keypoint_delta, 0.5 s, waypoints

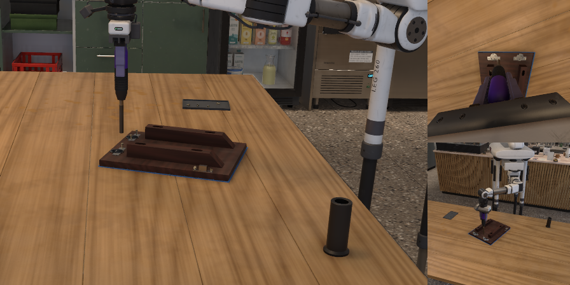R -203 375 1664, 1 100 0, -3 0 100, 31. Base. Camera 591, 1 31 95, 100 -5 0

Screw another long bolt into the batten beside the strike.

R499508502497499531501499469
